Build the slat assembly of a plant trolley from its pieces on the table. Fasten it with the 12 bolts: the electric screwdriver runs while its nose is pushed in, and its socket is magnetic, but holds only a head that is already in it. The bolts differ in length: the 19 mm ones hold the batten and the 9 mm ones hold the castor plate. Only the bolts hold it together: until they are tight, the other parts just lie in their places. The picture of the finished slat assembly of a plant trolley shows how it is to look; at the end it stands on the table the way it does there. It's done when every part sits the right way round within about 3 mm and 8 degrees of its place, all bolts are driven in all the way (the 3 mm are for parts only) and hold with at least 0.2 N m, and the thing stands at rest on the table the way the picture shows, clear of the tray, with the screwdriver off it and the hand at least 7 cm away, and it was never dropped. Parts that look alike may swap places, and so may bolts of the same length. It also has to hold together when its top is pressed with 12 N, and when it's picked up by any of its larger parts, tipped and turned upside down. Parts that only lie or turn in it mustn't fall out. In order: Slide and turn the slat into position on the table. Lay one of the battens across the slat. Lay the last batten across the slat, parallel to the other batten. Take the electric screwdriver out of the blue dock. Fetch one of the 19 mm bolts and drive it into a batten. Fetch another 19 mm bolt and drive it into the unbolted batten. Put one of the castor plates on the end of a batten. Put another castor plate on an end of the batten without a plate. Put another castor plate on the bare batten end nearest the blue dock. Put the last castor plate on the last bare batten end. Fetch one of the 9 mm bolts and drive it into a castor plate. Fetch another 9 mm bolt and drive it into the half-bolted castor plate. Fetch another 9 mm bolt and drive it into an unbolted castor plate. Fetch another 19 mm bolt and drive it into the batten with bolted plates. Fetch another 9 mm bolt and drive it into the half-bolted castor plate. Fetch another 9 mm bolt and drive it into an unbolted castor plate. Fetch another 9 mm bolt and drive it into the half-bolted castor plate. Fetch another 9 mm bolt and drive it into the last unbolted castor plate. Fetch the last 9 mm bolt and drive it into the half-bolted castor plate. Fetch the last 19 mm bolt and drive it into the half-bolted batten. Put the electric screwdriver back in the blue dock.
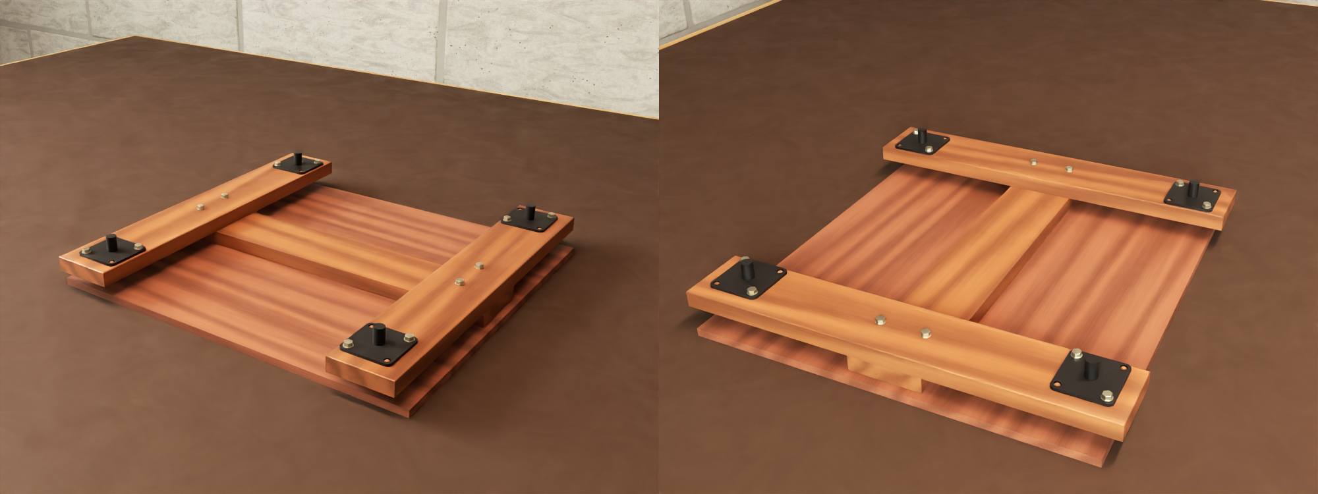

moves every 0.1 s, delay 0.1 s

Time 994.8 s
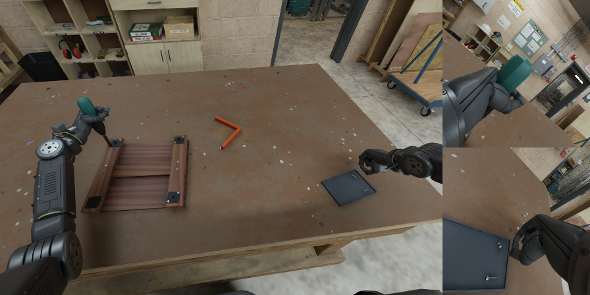C549 R620641346499600499506501600000t514534591i516544592m505536562r492534555l482533549e626558259 L408605386581501559559509420000t512463597i518477594m506467565r492468564l481469562e417611273

R496500502501527499500m500500498r500500498l500500499 Li503517485
R496501501501526499500
R496501501501526500500
R495502501500526500500 Lt511482492i504519482
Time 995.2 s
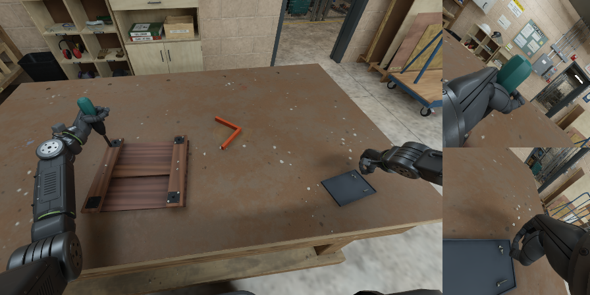C549 R619641347499600500534500594000t515534591i516543592m505537560r492534553l482533548e625559261 L408605386581501559559509420000t511462597i518476595m506467565r492468564l481469562e417611273

R495503500500526500500
R495503500500526499500
R495504500500526499500e493502519
R495504500500526499500 Le503502501
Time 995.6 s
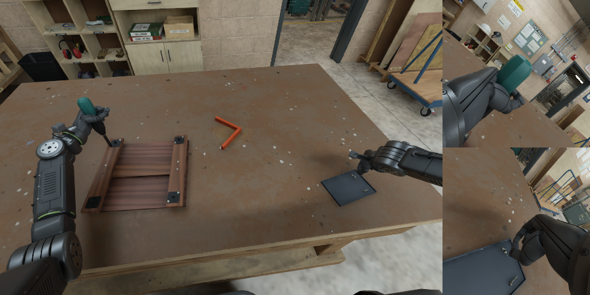C549 R618643347499600500559500581000t515534591i516543592m505537559r492534553l482533548e624560265 L408605386581501559559509420000t511463597i518477595m506467565r492468564l481469562e417611273

R494505500500526500500e491503522
R494506500500526500500 Li504518483
R495506500500526499500
R495506500500525499500
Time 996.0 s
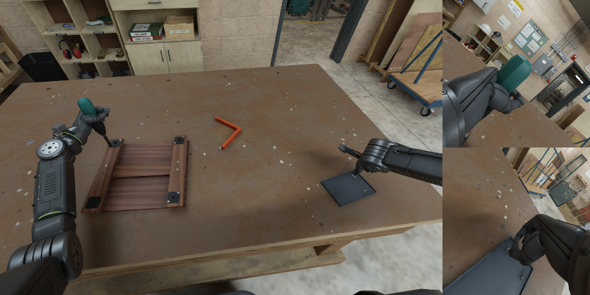C549 R616645347499600501579501561000t515534591i516543592m505537559r492534553l482533548e622561271 L408605386581501559559509420000t512463597i518477595m506467565r492468564l481469562e417611273

R496505500500522499500
R496505500500518500500
R497506499500513500500
R497508500 L499504498
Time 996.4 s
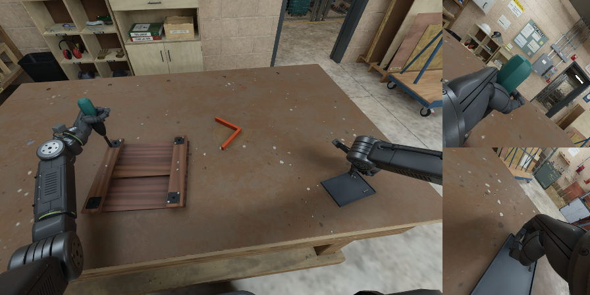C549 R616647347500600501592500540000t515534591i516543592m505537559r492534553l482533548e619564277 L408605386581501559559509420000t512463597i518477595m506467565r492468564l481469562e417611273

R498509500
R499510499 Li504517484
R500509497
R501506495
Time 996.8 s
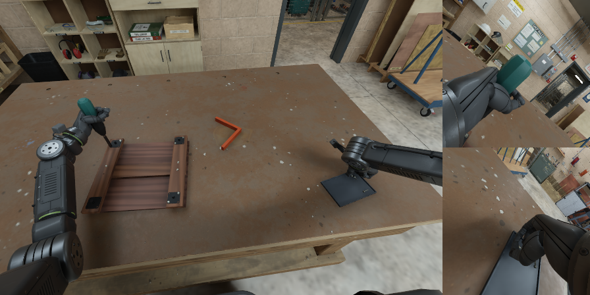C549 R615650347499600501594500533000t515534591i516543592m505537559r492534553l482533548e618565279 L408605386581501559559509420000t512463597i518477594m506467565r492468564l481469562e417611273

R501503493
R502499491
R501493492
R502487492t500502499
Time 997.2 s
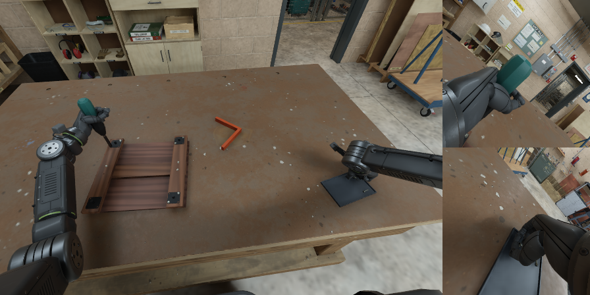C549 R616652345499600501594500534000t515534591i516543592m505537559r492534553l482533548e618566278 L408605385581501559559509420000t512463597i518477594m506467565r492468564l481469562e417611273

R504478487t500499499i500501499m500500501 Li503517484
R506473481t500496500i499506500m500500502r500500502l500500501 Lt511481491
R506475479t500494500i499508500
R505481481m500500502
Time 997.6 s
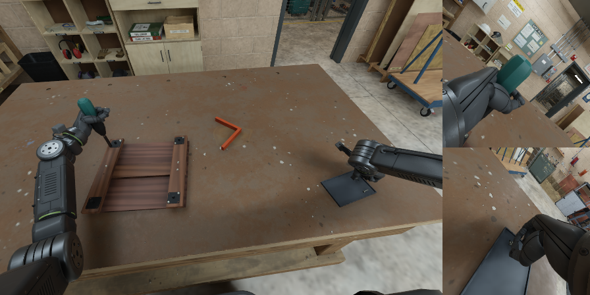C549 R617646341500600501594500534000t514533590i516544591m505536560r492534553l482533548e621563273 L408605385581501559559509420000t512463597i518477594m506467565r492468564l481469562e417611273

R503489488r500500501l500500501 L499505499
Rr500500501
hold
R499499499
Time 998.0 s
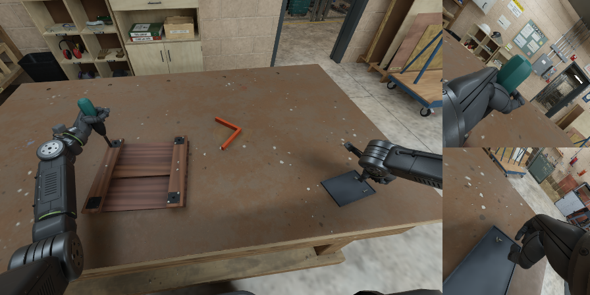C549 R619642337500600501594500534003t514528591i515551592m505536562r492534555l482533549e623561268 L408605386581501559559509420000t512462596i518477594m506467565r492468564l481469562e417611273

hold
hold
hold
hold
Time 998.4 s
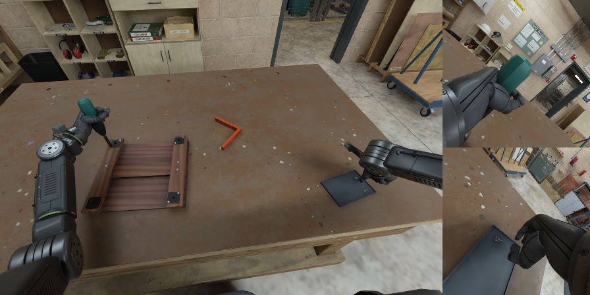C549 R619642337499600501594500534004t514527591i515551592m505536562r492534555l482533549e623561267 L408605386581501559559509420000t512462596i518477594m506467565r492468564l481469562e417611273

hold
Li504517485
hold
hold
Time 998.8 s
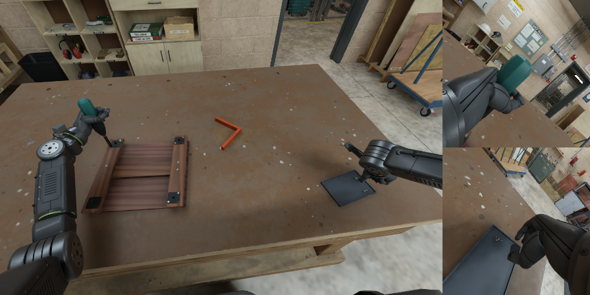C549 R619642337499600501594500534004t514527591i515551592m505536562r492534555l482533549e623561267 L408605386581501559559509420000t512462596i518477594m506467565r492468564l481469562e417611273

Lt511482492i504519482
hold
hold
hold
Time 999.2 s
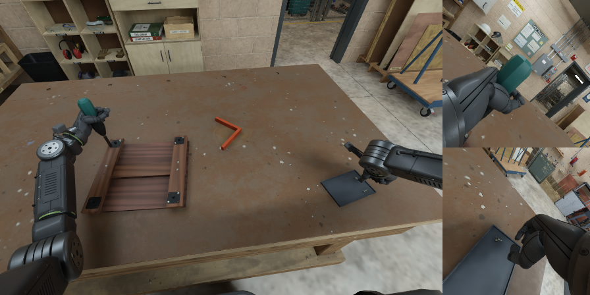C549 R619642337499600501594500534004t514527591i515551592m505536562r492534555l482533549e623561267 L408605386581501559559509420000t512463597i518477595m506467565r492468564l481469562e417611273

Li504518483
hold
R499499500500501500500
R498500501500504500500
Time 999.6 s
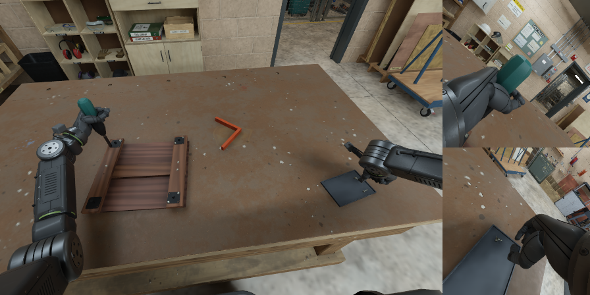C549 R619642337499600501594500534004t514527591i515551592m505536562r492534555l482533549e623561267 L408605386581501559559509420000t512463597i518477595m506467565r492468564l481469562e417611273

R498501502500508500500
R497503504500512500500
R497505505500516499500
R498506506499520499500e489505524
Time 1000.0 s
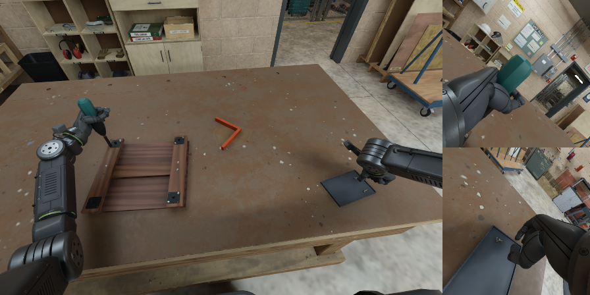C549 R619642337499600501596501527004t514527591i515551592m505536562r492534555l482533549e623561269 L408605386581501559559509420000t512463597i518477595m506467565r492468564l481469562e417611273

R497508507499522500500
R497508507500523500500e485498530
R497508507500523500500e483494532 Li504517484
R498506507500523499500e481492533
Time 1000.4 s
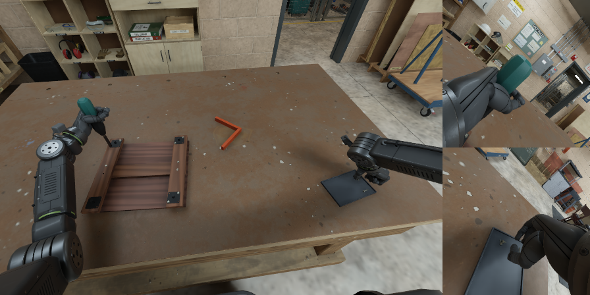C549 R618645339499600500600501505004t514527591i515551592m505536562r492534555l482533549e619562277 L408605386581501559559509420000t512463597i518477594m506467565r492468564l481469562e417611273

R498505507500523499500e481493531 Li503517485
R498505507500523499500
R498505507500521499500e482498525 Li504518484
R498505505500517499500 Li504519482e503501501
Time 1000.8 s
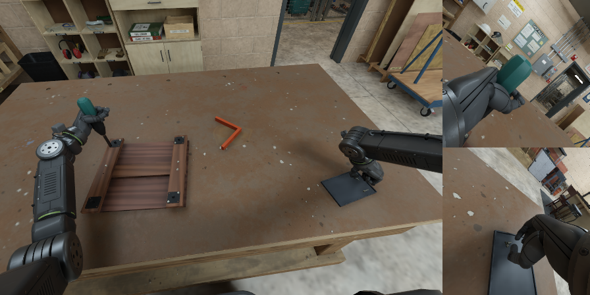C549 R618647341499600500598501480004t514527591i515551592m505536562r492534555l482533549e614560286 L408605386581501559559509420000t511463597i518476595m506467565r492468564l481469562e417611273

R498506504500512500500
R498508502500508500500
R498510501 L500504498
hold
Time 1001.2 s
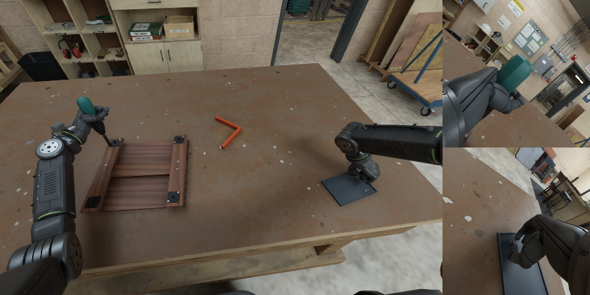C549 R618649343500600500594500465004t514527591i515551592m505536562r492534555l482533549e609559292 L408604386581501559559509420000t511463597i518477595m506467565r492468564l481469562e417611273

R498504501 L500505498
R499501500 Li504518483
hold
hold
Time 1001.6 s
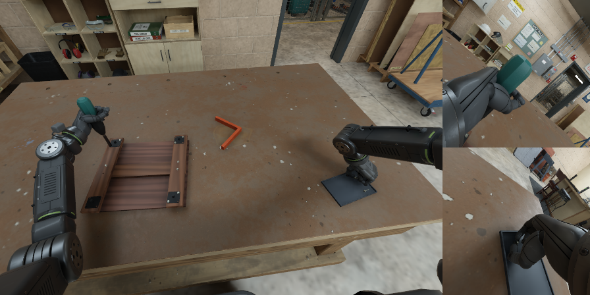C549 R618651343500600501593500463004t514527591i515551591m505536562r492534555l482533549e608561293 L408604385581501559559509420000t512463597i518477595m506467565r492468564l481469562e417611273

L499505499
Ri500501501
hold
hold
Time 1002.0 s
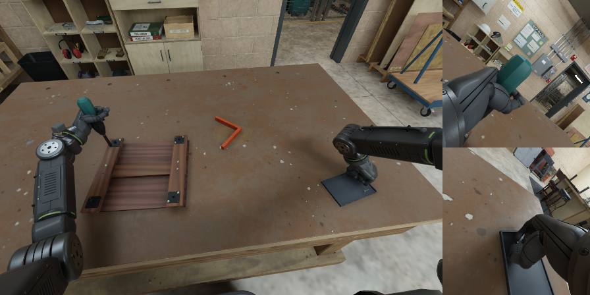C549 R618651343500600501593500463004t514527591i515551591m505536562r492534555l482533549e608561293 L408604385581501559559509420000t512463597i518477595m506467565r492468564l481469562e417611273

hold
Ri499502501
Li504517484
Rt500502500i500500501
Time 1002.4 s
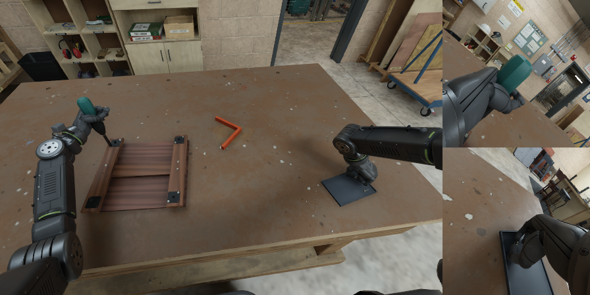C549 R618651343500600501593500463004t514527591i515551591m505536562r492534555l482533549e608561293 L408604386581501559559509420000t512463597i518477594m506467565r492468564l481469562e417611273

Rt500503499i500498499r500500499
R499499500t501504498i501496498m500500498r500500498l501500498
Rt501505498i501495498m500500497r500500497
Rt501504498
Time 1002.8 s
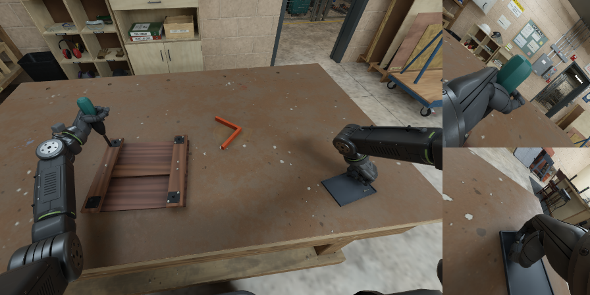C549 R618651343500600500593500463000t514530590i515549591m505536562r492534555l482533549e608561293 L408604386581501559559509420000t512463597i518477594m506467565r492468564l481469562e417611273

Rt500503499i500497499m500500497r500500498l501500498
R499500499t500501500i500499500m500500497r500500498
Rt500502500i500498500r500500498l500500498
Rm500500497r500500498l500500498 Li503517485
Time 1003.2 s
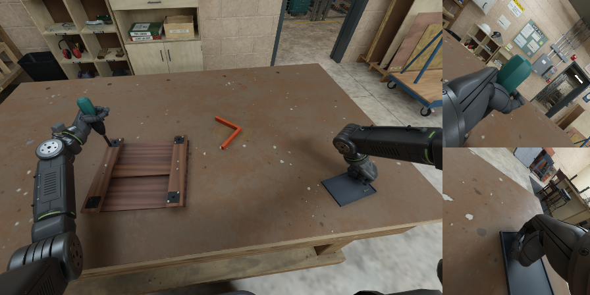C549 R618651343500600501593500463000t515534588i516545589m505536558r492534552l483533547e608561293 L408604385581501559559509420000t512463597i518477594m506467565r492468564l481469562e417611273

R499499500t500503499i500497499r500500498
Rt500503499m500500498r500500498l500501498
Ri500497499m500500498r500501498 Li504519482
Rt500503499m500501498
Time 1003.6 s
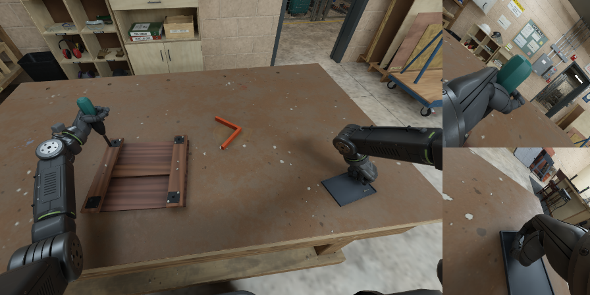C549 R618651343500600500593501463000t515535589i516544590m505537555r492533550l482533545e608561293 L408604385581501559559509420000t511463597i518476596m506467565r492468564l481469562e417611273

Rr500501499l500501499
Rt500504499m500501499r500501499
hold
Ri501496498
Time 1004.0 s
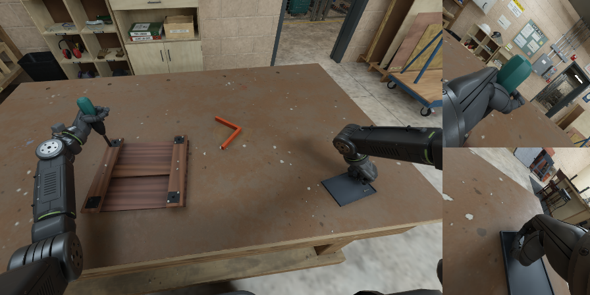C549 R618651343500600501593501463000t515535589i516544590m505538553r492535548l482535543e608561293 L408604385581501559559509420000t512463597i518477595m506467565r492468564l481469562e417611273

Rr499501499
R499500499 Li504518483
hold
hold
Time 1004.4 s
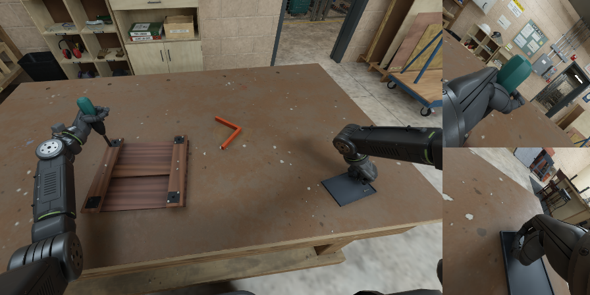C549 R618651343500600501593501463000t515535589i516544590m505538553r491536547l482535543e608561293 L408604385581501559559509420000t512463597i518477595m506467565r492468564l481469562e417611273

hold
hold
hold
hold
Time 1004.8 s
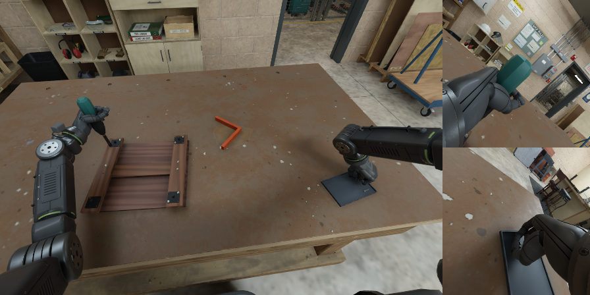C549 R618651343500600501593500463000t515535589i516544590m505538553r491536547l482535543e608561293 L408604385581501559559509420000t512463597i518477595m506467565r492468564l481469562e417611273

hold
hold
Li504517484
Re502507496
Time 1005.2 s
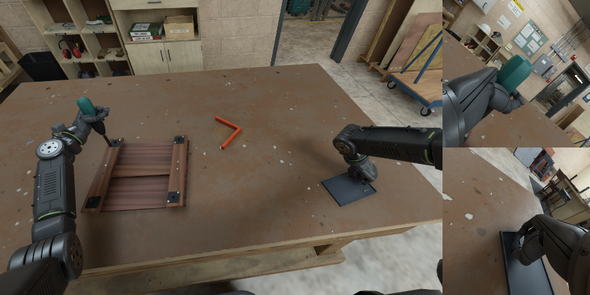C549 R618651343500600501593500463000t515535589i516544590m505538553r491536547l482535543e608561293 L408604385581501559559509420000t512463597i518477594m506467565r492468564l481469562e417611273

R499498500i500497499
R499497500t500501499i500499500m500500501r500500501l500500501
R499495500m500500502
R499492500m500499503r500500502l500499502e501494501
